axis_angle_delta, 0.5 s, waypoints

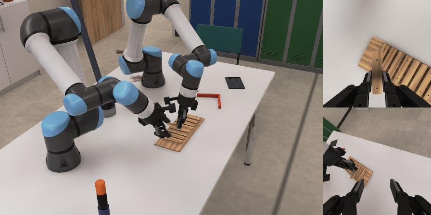R 507 -289 237, 27 57 -78, 48 -78 -40, 59. L 463 -68 113, -18 -14 -97, -46 89 -4, 22. Camera 1014 -1300 1013, -40 76 -52, 89 45 -2

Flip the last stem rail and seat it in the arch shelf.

right position: -2.0 -11.6 1.5; rotation: -0.19 0.49 -0.85 33.0
left position: -3.3 -4.4 -3.6; rotation: 0.48 -0.29 -0.83 32.3; gripper: 1.7
